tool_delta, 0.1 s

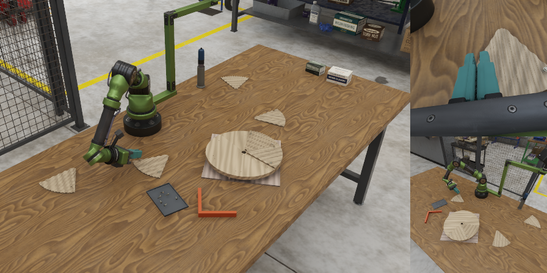R -250 1023 1359, 59 45 67, 78 -10 -61, 6. Camera 1079, 1 57 82, 100 -2 0

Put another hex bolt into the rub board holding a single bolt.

R505477509493511510498
